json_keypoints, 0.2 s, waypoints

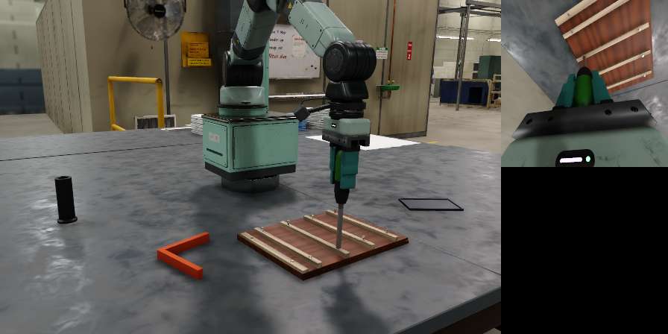R 580 -123 168, -1 0 -100, -98 21 1, 29. Camera 1164 -663 371, -85 48 -22, 50 87 0
{"arm": {"points": [581.0, -123.3, 288.2, 604.3, -128.1, 168.1, 556.3, -117.8, 168.4]}}

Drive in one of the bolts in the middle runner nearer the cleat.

{"arm": {"points": [579.8, -122.9, 285.5, 589.3, -124.6, 165.5, 569.5, -120.4, 165.6]}}
